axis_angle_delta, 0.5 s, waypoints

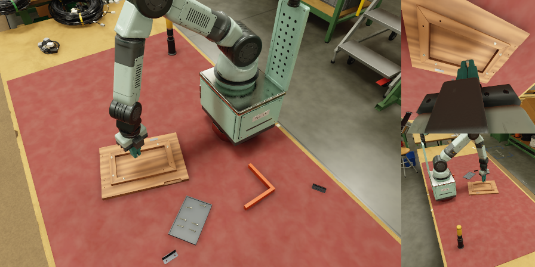R 430 -16 853, 2 -8 -100, 97 26 0, 6. Camera 552 655 1690, -33 -57 -76, -86 51 -1

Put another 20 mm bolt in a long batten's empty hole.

position: 3.5 -8.0 -2.1; rotation: 0.92 0.17 -0.35 22.5; gripper: 0.0
